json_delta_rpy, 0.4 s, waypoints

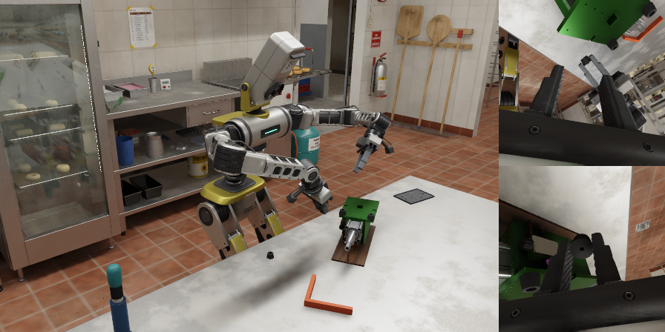R 372 -43 115, -1 54 -84, -96 23 16, 23. L 406 154 217, -1 -72 -69, 61 -55 57, 40. Base. Camera 1068 -1264 798, -60 72 -35, 77 64 -1

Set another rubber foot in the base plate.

{"right": {"position": {"x": 24.3, "y": 14.4, "z": 76.9}, "rotation": {"roll": 34.0, "pitch": 16.4, "yaw": -6.6}, "grip": 0.00}, "left": {"position": {"x": 3.9, "y": -97.6, "z": 10.9}, "rotation": {"roll": -34.8, "pitch": 5.6, "yaw": 1.2}}, "base": {"forward": 0.0, "left": 0.1, "turn_left": 0.0}}
